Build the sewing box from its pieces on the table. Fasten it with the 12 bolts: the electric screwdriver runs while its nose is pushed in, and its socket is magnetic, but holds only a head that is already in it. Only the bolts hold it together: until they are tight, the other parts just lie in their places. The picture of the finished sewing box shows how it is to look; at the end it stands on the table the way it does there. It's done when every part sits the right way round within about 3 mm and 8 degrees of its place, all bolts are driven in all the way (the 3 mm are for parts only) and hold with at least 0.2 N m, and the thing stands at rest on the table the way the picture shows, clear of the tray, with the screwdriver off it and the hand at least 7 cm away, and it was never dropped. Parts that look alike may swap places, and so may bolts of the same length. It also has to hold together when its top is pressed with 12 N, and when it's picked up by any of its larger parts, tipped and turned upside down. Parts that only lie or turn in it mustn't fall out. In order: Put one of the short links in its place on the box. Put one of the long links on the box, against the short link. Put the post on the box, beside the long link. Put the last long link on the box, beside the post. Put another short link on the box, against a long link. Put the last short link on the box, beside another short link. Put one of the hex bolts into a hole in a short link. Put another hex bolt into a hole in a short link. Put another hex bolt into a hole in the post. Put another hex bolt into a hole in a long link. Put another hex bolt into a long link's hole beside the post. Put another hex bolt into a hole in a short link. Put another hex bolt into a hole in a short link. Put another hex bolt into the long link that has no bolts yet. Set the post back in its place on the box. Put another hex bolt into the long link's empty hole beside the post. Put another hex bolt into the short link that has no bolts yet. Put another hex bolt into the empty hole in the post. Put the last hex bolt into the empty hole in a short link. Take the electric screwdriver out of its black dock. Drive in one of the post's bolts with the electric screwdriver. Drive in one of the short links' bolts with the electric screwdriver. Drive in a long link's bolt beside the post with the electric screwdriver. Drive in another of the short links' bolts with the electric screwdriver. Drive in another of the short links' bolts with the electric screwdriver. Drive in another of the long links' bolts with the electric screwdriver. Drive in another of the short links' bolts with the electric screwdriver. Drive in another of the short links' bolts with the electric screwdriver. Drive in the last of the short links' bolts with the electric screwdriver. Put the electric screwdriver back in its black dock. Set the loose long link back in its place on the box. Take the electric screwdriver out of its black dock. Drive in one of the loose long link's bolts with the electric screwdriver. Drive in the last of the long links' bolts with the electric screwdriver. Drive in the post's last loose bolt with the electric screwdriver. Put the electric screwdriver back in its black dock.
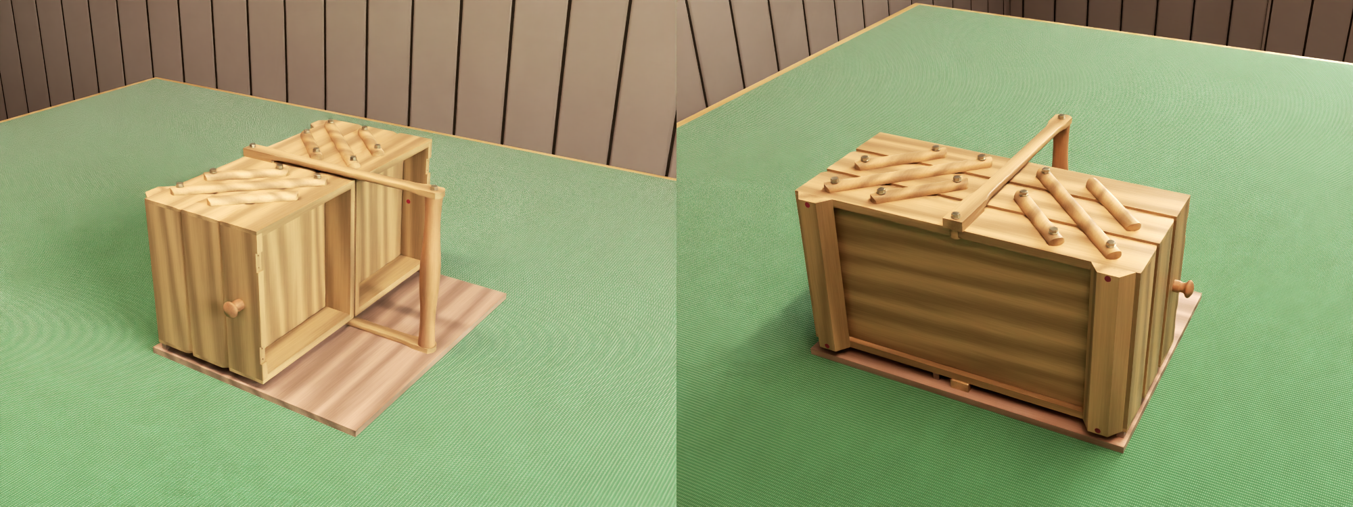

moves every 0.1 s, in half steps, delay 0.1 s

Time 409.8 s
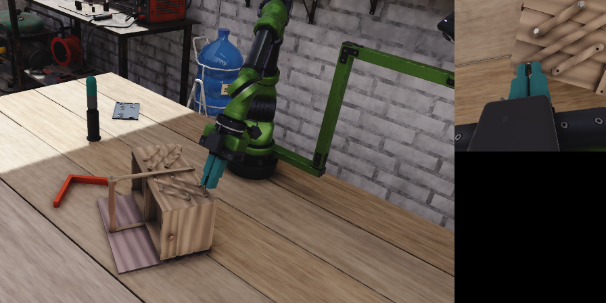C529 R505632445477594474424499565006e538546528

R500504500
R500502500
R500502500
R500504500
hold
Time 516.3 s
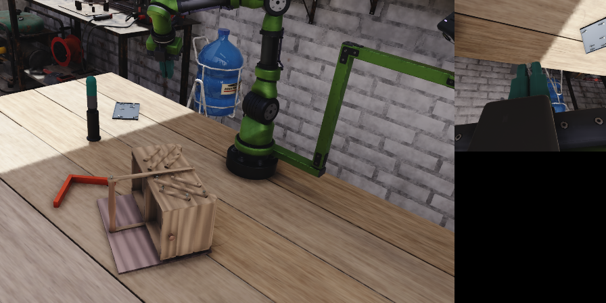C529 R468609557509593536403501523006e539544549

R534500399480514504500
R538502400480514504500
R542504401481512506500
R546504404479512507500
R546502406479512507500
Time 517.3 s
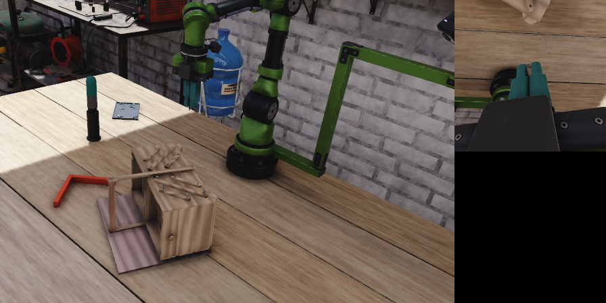C529 R490611505502600500411502545006e546545556

R527524399480512510500
R523530401480512510500
R517534400481512512500
R513536402481512512500
R510536405483512512500
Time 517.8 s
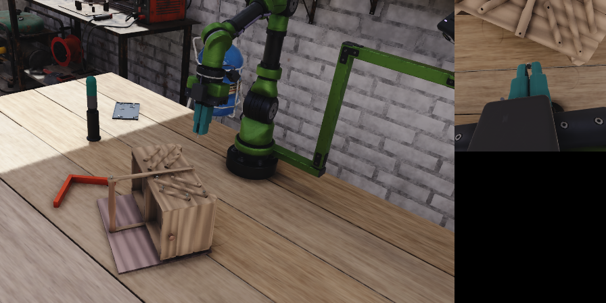C529 R497617478491598484417502555006e544544551

R509534414485512511500
R506528425486510509500
R504526444488506508500
R502528466493504504500
R501530483497502503500
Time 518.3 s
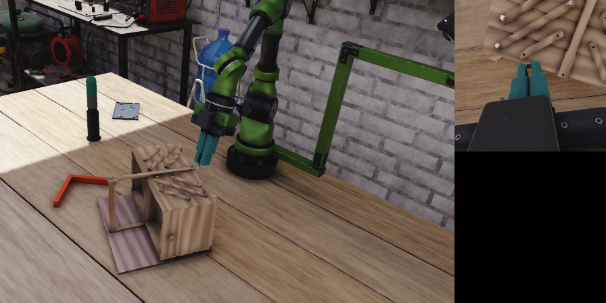C529 R500626457481594473422503563006e538544540

R500528492
R499520498
hold
R500502500
hold
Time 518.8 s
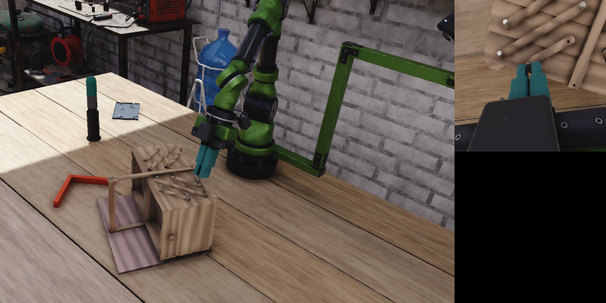C529 R500632455480594471423502563006e537545537

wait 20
R500502500
R500504500
R502506499
R502506499
R502506499
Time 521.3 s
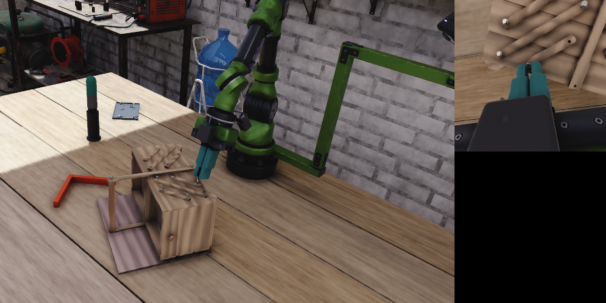C529 R500632455480594471423502563006e537545537

R500504500
hold
R500502500
R500504500
R500504500
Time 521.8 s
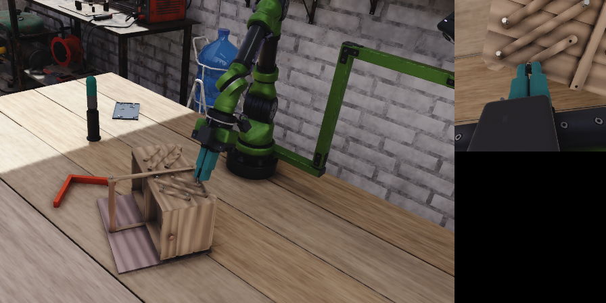C529 R500633455480594471423502563006e537545536

hold
R500502500
R500504500
hold
hold
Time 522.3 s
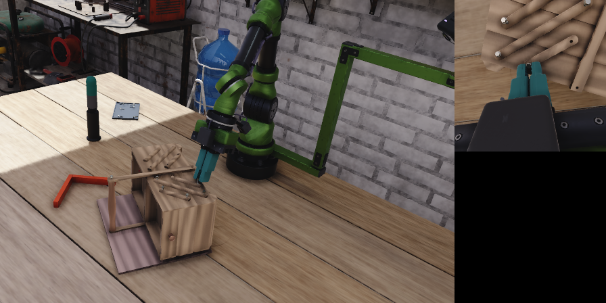C529 R500634455480594471423502563006e536545536

hold
R500500500
hold
hold
hold
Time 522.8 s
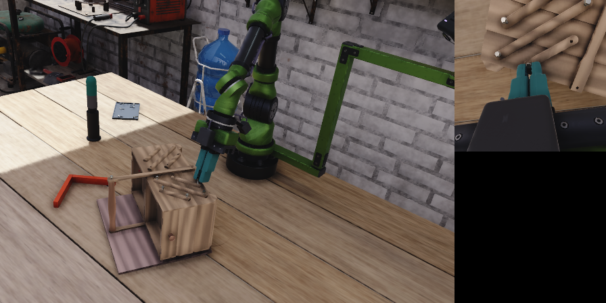C529 R500634455480594471423502563006e536545536

hold
hold
R500500500500500500514
R500500500500500500508
hold
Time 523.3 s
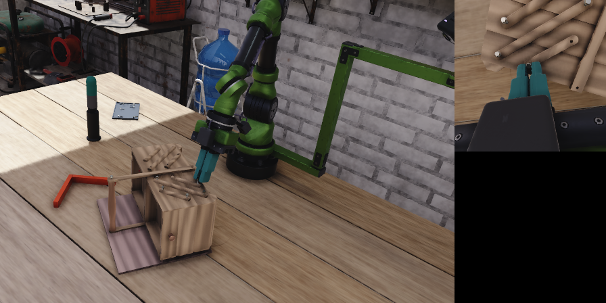C529 R500634455480594471423502563006e536545536

hold
hold
hold
hold
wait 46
R500494500
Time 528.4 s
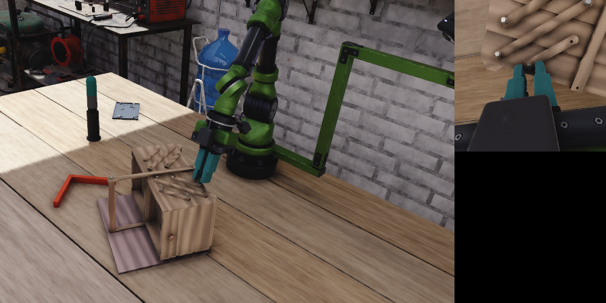C529 R500634455480594471423502563014e536545536

R500478500
R490464509500502500515
R470458532500506500500
R452458553502510499500
R439462565503512497500
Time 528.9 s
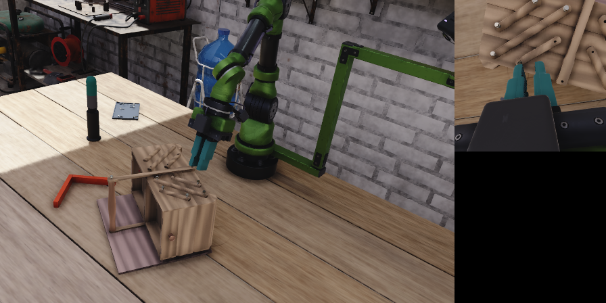C529 R496627459479594472425502566014e538544540

R433466569503514497500
R434468571503514497500
R435470573504514499500
R433478575504514499500
R434486577504514499500
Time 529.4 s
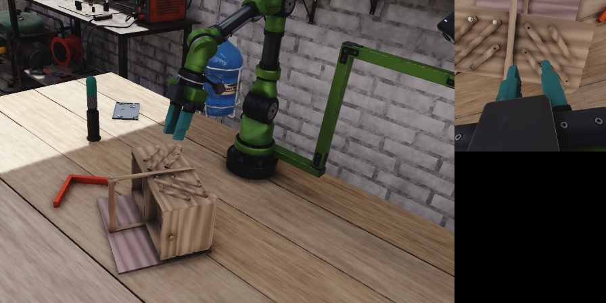C529 R479618478478595477433502574029e541544547

R435492581503514497500
R438498584503514497500
R440508584503516497500
R443516585503516497500
R445524586504516499500
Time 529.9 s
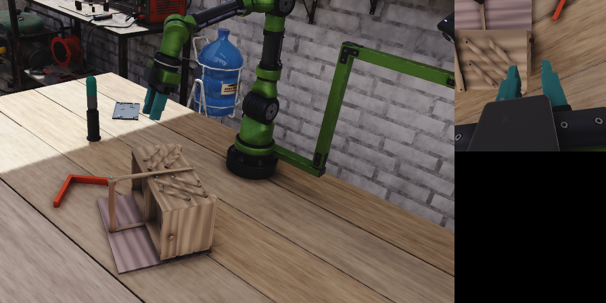C529 R462618500478596482444502583029e540544548

R450530587504514499500
R454536588503514497500
R456536589503514497500
R458538588503514497500
R460540586503514497500
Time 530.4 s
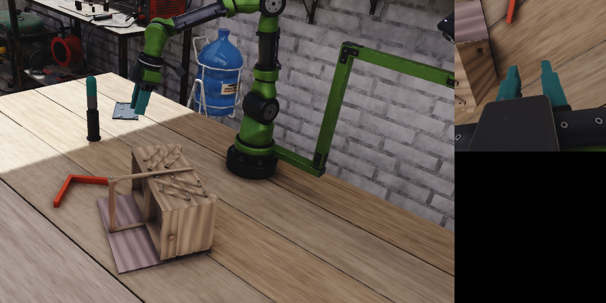C529 R449626524479597488455502589029e534544545

R459538584503514497500
R460538586503514497500
R463538589501512497500
R465540590501512497500
R465538590504514499500
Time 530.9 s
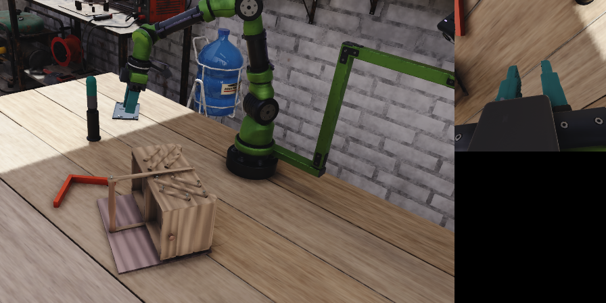C529 R439637547481598492467502594029e521547540

R467536590504514499500
R467536590501514497500
R470536591501512497500
R472536592501512497500
R474536592501514497500
